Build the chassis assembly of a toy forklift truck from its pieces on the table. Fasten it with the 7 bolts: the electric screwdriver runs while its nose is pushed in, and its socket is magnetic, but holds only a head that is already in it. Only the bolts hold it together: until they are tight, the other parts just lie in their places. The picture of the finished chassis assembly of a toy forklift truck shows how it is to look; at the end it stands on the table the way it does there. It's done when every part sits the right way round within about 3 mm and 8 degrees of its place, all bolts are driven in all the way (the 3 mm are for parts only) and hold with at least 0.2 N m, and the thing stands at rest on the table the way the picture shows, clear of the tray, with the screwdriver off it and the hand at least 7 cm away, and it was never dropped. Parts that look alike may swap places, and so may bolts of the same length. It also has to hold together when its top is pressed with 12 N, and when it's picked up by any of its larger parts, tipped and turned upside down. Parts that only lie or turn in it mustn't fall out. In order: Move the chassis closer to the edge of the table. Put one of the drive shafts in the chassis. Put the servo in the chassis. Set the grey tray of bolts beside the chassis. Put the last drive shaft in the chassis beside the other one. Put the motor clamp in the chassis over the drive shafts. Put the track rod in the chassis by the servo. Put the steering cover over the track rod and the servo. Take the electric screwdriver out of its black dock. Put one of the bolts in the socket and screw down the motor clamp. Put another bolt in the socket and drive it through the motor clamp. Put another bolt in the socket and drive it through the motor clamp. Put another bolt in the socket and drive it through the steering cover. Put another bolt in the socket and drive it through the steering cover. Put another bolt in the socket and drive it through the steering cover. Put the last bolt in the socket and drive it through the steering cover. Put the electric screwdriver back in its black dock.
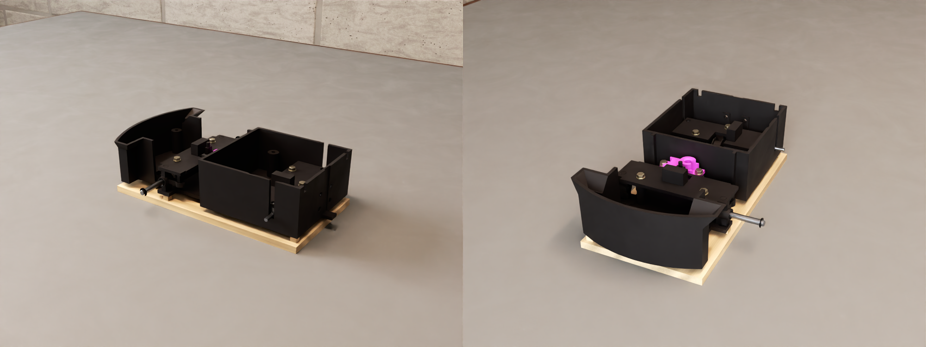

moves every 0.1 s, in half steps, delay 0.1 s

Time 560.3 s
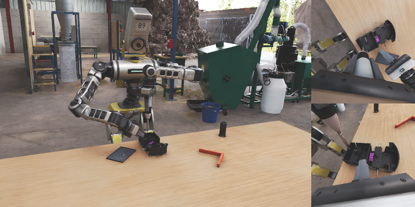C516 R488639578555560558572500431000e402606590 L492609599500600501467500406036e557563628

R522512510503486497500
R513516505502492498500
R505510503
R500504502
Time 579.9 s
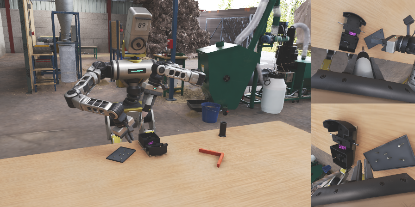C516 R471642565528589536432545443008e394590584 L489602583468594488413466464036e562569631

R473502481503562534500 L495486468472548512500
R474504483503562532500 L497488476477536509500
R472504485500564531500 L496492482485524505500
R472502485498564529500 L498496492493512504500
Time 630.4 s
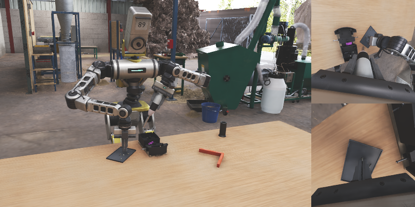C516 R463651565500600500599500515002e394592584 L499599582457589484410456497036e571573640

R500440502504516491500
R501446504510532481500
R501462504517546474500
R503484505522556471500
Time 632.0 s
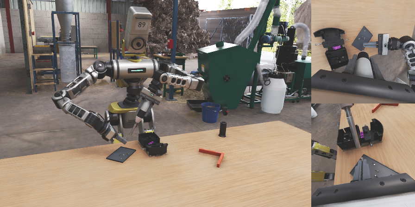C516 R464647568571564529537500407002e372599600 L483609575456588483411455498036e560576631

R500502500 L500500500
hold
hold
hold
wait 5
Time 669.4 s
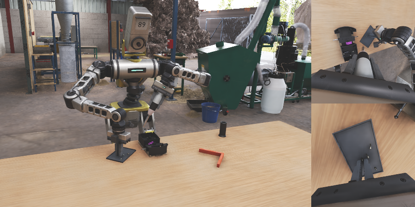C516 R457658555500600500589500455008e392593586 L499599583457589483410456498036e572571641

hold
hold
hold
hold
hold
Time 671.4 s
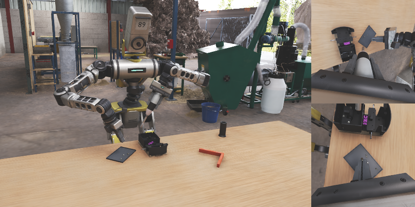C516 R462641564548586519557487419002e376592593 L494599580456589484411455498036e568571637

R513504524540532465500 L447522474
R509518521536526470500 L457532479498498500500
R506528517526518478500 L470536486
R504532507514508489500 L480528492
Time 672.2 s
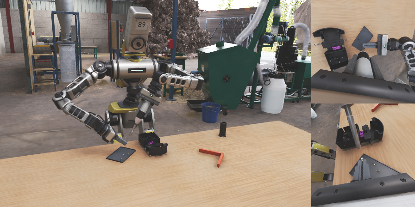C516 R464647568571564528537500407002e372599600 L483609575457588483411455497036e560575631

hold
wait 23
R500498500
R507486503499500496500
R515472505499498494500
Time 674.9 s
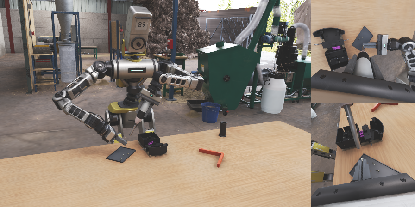C516 R465646568572563528537500407002e372599600 L483609575457588483410455497036e560575631

R515470505497498497500
R513474503
R507484503500500498500
hold
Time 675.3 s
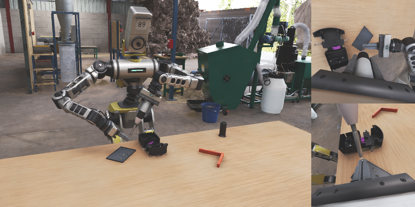C516 R467640569573562528538498407002e372598599 L483609575457588483410455497036e560575631

hold
R500500500
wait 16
R502498502
R502496502
R502494502
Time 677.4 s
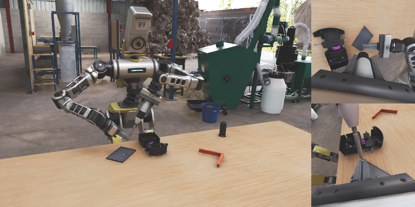C516 R468640569573562528538498407002e372598599 L483609575457588483410455497036e560575631

R502494502
hold
L500498500500498502500
L500500500507488505500
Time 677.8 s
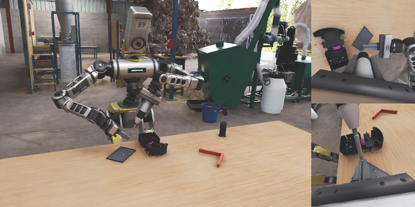C516 R468639569573562528538498407002e372597599 L483608575456588483411455497036e560575631

L500500500513474505500
L498500500516468507500
L498500502516466507500
L498500500516466507500
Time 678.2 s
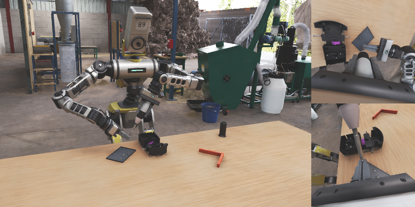C516 R468639569573562528538498407002e372597599 L483608575456588483416453472036e560575631

L500500500516466507500
L500498500516466507500
L500498500516466507500
L500500500516468507500
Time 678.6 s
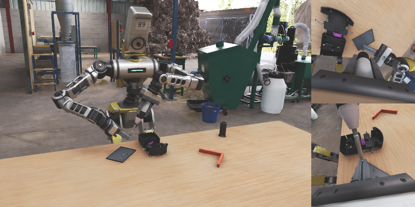C516 R468639569573562528538497407002e372597599 L483609575457588483431455443036e560575631

L500500500516468507500
L500498500516466507500
L500498500516466507500
L500498500516466507500
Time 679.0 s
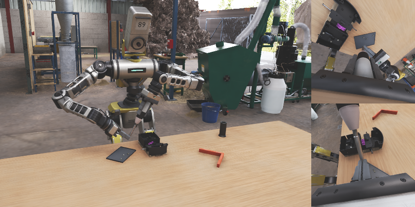C516 R468639569573562528538498407001e372598599 L483609575457588483448460425036e560575631

L500498500516466507500
L500498500516466507500
L500498500516468507500
L500498500509480504500
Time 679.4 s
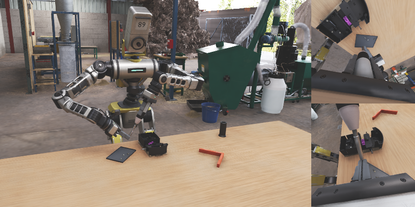C516 R468639569573562528538498407002e372598599 L483609575457589483471468410036e560576631

hold
hold
hold
Re506518507
hold
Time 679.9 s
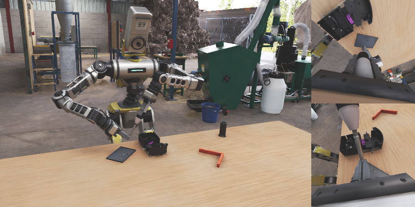C516 R468639569573562528538498407002e372599600 L483609575457588483474469408036e560576631

hold
R500498500
hold
L500498500500498500500
hold
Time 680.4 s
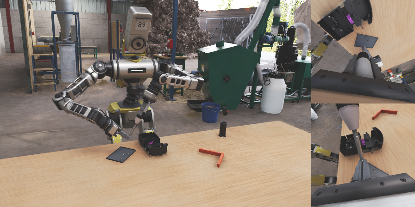C516 R468639569573562528538498407002e373600600 L483609575457588483474470408036e560576631

hold
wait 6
R500502502500500500514
R500502502500500500508
R500500500
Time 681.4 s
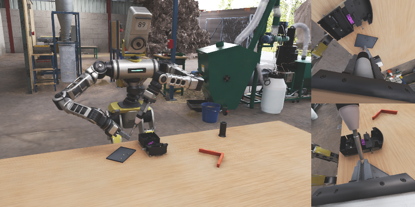C516 R468639570573562528538498407009e373600600 L483609575457589482474469408036e560576631

hold
hold
hold
hold
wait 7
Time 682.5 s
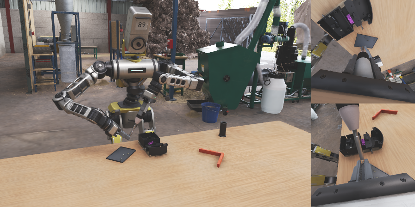C516 R468639569573562528538498407009e373600600 L483609575457589483474469408036e560576631

hold
hold
hold
hold
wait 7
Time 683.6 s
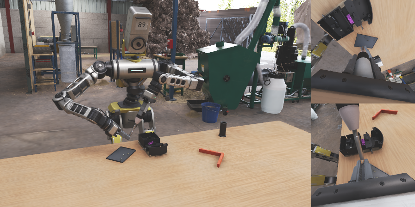C516 R468639569573562528538498407009e373600600 L483609575457589483474469408036e560576631

hold
hold
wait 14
L502494502
L509480504
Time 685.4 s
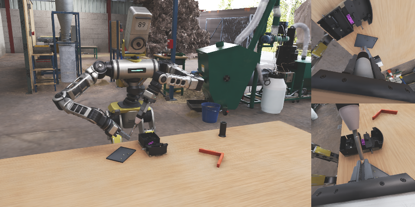C516 R468639569573562528538498407009e373600600 L483609575457589483474470408036e560576631

L518468506502500498500
L522478506504500489500
L521494504508500480500
L521506502511500473500
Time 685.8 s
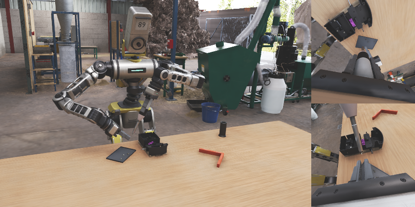C516 R468639569573562528538498407009e373600600 L487605576464592486472475407036e560571630

R500500502500498500491 L521510502510500471500
R505500505500494500500 L521510502510500471500
R512500510502490500500 L521510502513500473500
R519500514504486499500 L519508502511500473500
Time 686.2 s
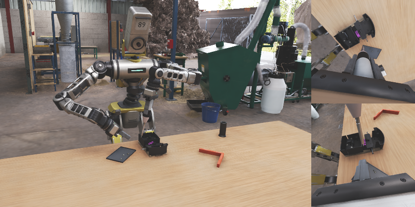C516 R469639571572562532542498409000e374600599 L492607577485599494468490406036e554566626

R524500517504482499500 L516506501509500476500
R525498519503478497500 L513504501506500482500
R525498519505478497500 L509504502504500489500
R527500521505478497500
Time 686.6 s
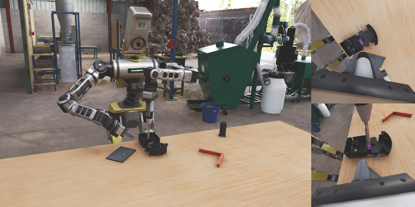C516 R475639575566559546557501418000e382603596 L495609577500600500467500405036e550563624

R527498521505480495500
R527498521507480494500 L500496500
R525498519507480494500
R525500519507480492500
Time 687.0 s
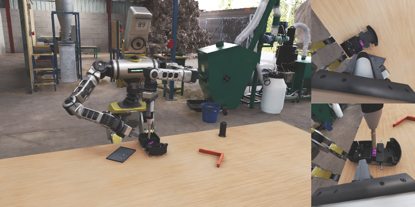C516 R480639579561554557567502426000e391605593 L495609577500600500467500405036e550563624

R525500519507480492500 L500498500
R524502517505482493500
R519506514505486493500
R512512510505490495500
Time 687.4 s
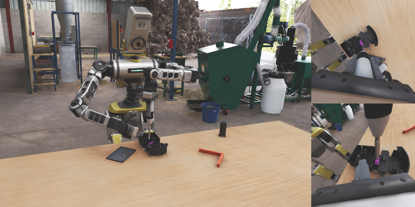C516 R486639583556548567577500436000e399607592 L495609577500600500467499405036e550563624

R508516507
R505510503500498500500
hold
hold
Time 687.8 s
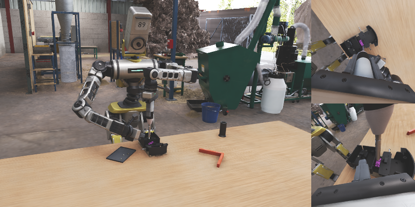C516 R487641584554547569579500438000e402608592 L495609577500600500467500405036e550563624

hold
hold
R500500500
hold
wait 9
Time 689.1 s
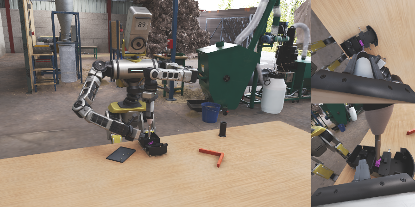C516 R487641584555547569578500438000e402608592 L495609577500600500467499405036e550563624

hold
hold
hold
hold
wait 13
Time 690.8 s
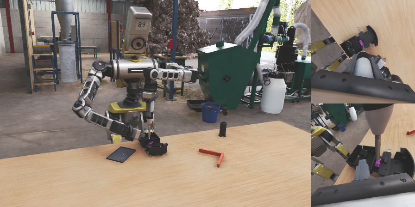C516 R487641584555547569578500438000e402608592 L495609577500600500467499405036e550563624

hold
hold
hold
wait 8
R500502500 L500502500
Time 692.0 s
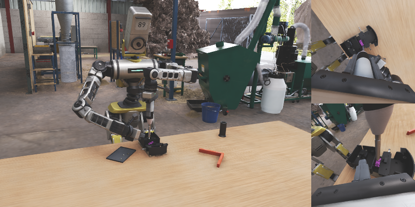C516 R487641584555547569578500438000e402608592 L495609577500600499467499405036e550563624

R498506502 L500512502
R499510504500502498500 L500520502
L500524502
R500502500500500500500 L500522502
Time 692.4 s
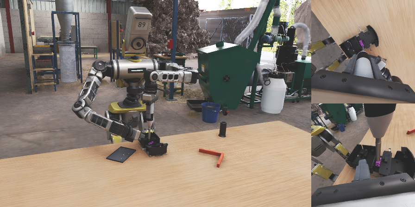C516 R486643584556547569578500437000e401608592 L495614577500600500467500405036e550565624

L500518502
L500512500
L498508500
L500504500
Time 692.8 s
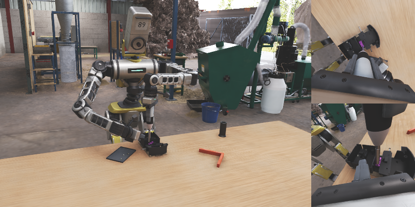C516 R487643584555547569578500437000e401608592 L495617577500600500467499405036e550567624

L500504500
hold
L500500500
hold
